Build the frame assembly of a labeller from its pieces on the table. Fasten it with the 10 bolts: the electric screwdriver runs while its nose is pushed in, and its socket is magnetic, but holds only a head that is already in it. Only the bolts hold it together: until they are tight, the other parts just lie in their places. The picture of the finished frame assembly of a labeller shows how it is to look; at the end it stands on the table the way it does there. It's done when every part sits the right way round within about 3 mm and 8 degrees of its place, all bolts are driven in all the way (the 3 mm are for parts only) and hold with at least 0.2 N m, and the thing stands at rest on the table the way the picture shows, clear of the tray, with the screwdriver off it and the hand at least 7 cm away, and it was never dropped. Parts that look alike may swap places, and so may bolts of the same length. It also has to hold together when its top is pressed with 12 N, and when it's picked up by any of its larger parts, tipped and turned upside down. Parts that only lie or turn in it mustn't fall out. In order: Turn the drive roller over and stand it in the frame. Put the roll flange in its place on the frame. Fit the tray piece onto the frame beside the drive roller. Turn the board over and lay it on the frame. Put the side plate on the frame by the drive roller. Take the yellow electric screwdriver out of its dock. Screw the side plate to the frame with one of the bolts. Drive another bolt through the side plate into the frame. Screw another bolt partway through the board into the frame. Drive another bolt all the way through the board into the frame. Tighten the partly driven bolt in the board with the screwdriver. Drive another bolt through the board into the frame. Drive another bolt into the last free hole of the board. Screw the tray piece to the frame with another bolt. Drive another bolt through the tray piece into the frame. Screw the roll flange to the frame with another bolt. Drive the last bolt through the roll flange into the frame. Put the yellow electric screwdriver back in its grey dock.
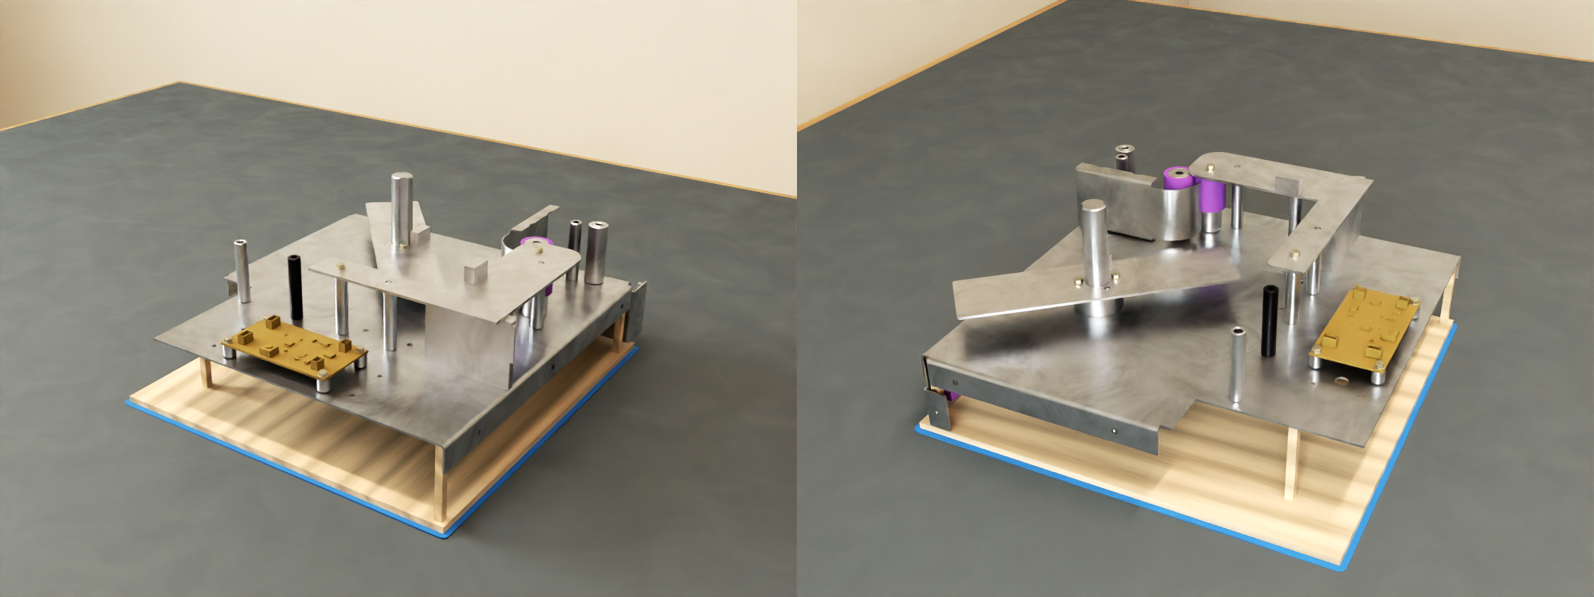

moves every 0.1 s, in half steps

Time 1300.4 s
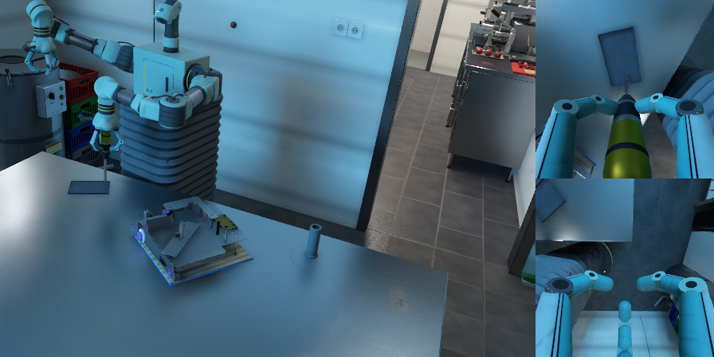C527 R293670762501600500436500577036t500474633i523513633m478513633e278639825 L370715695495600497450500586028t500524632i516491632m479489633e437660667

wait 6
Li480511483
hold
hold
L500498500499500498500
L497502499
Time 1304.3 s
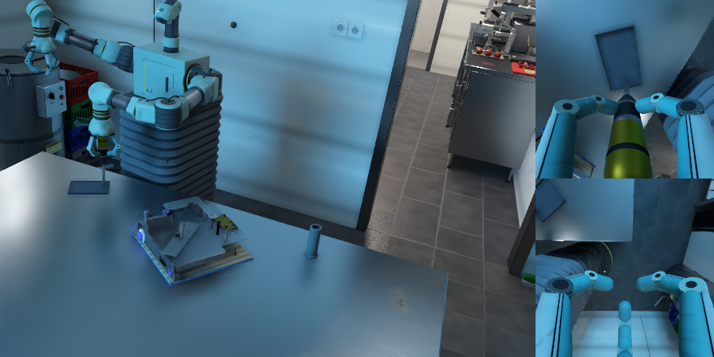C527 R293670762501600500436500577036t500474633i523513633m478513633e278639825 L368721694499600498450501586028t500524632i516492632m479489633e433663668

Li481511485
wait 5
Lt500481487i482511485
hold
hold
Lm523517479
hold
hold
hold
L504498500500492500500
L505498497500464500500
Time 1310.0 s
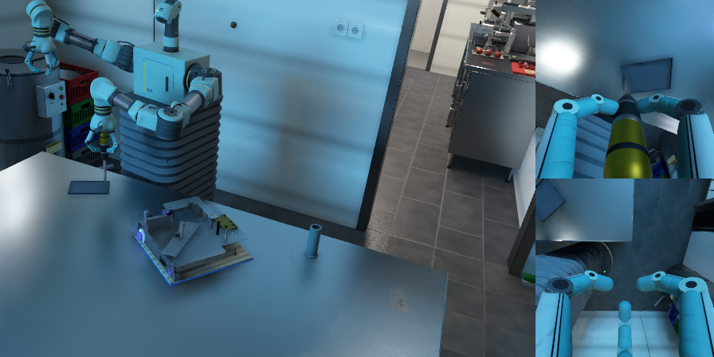C527 R293670762501600500436500577036t500474633i523513633m478513633e278639825 L371716693502600500416501445028t500524632i517492632m479489633e434671669

L504492500500540500500
L504492500498556501500
L506492499499568503500
L507494501501572502500
L507496501501574502500
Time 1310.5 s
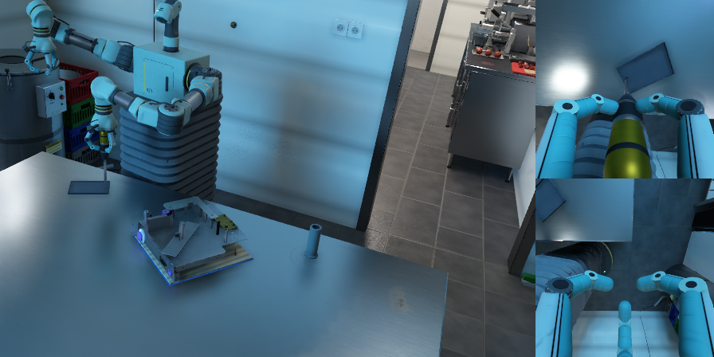C527 R293670762501600500436500577036t500474633i523513633m478513633e278639825 L371715692501600499402501481028t500524632i517492632m479489633e435666668

L505496502500576500500
L505494502500576500500e504484498
L505494502500576500500
L507494501500574500500
L507496501501574502500
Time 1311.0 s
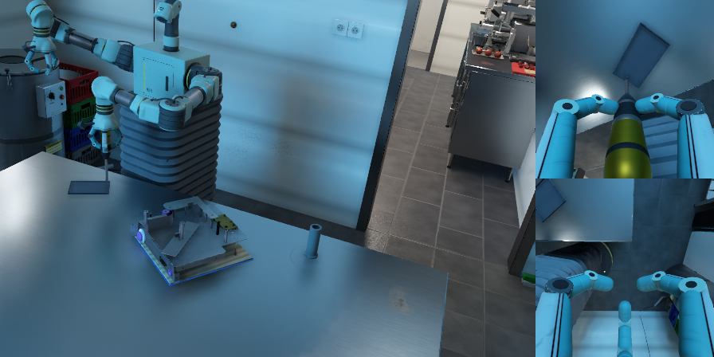C527 R293670762501600500436500577036t500474633i523513633m478513633e278639825 L372715692500600499406501535028t500524632i517492632m479489633e437662667

L506496499501574502500
L506496499500574500500
L506494499498574501500
L505494502498566501500
L505494502500550500500
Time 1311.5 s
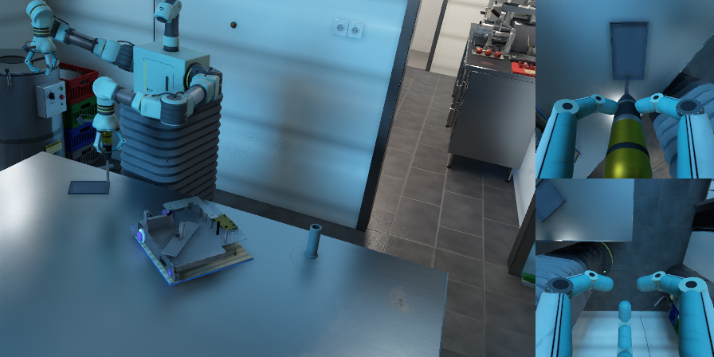C527 R293670762501600500436500577036t500474633i523513633m478513633e278639825 L372715692500600498434501575028t500524632i517492632m479489633e438657667

L505496502500534500500
hold
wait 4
Li484511487
hold
hold
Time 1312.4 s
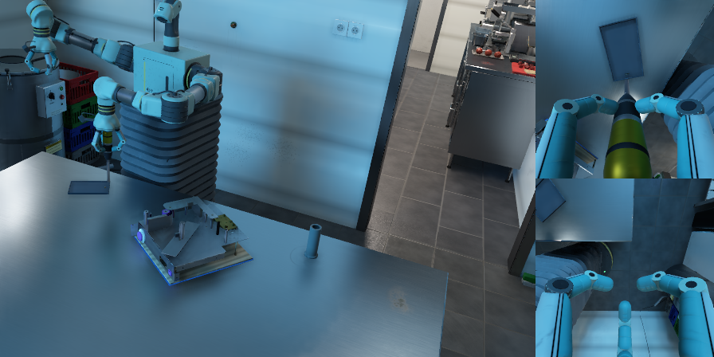C527 R293670762501600500436500577036t500474633i523513633m478513633e278639825 L373715692499600499450501586028t500524632i517492632m479489633e439656667

hold
hold
hold
hold
hold
hold
hold
hold
hold
hold
hold
Li484511488
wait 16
Li484510488
Lm522518479
Lt500481485
hold
hold
hold
L501496502
L498500501
L497504499
L496506500
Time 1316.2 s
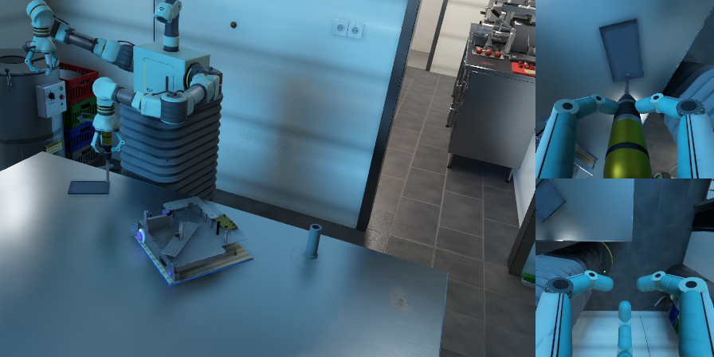C527 R293670762501600500436500577036t500474633i523513633m478513633e278639825 L372716692499600499450501586028t500524632i517492632m479489633e438656667

L496506500
L496506500
L495506498
L495506498
L496506500
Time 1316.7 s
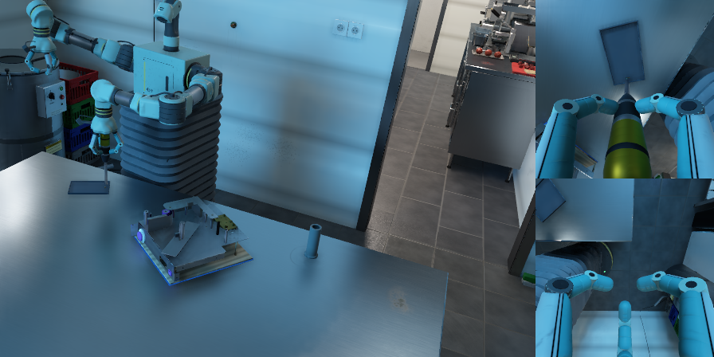C527 R293670762501600500436500577036t500474633i523513633m478513633e278639825 L370718692499600499450501586028t500524632i517492632m479489633e437658667

L496506500
L497506499
L497504499
L500504500
L501502502
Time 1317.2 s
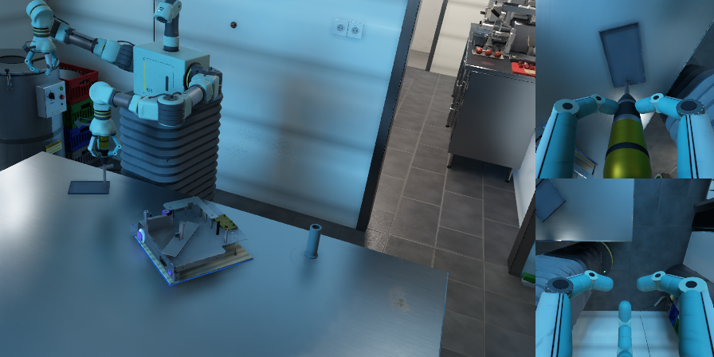C527 R293670762501600500436500577036t500474633i523513633m478513633e278639825 L369720691499600499450501586028t500524632i517492632m479489633e436659667

L503502501
L503502501
L503502501
L503502501502500499500
L503502501
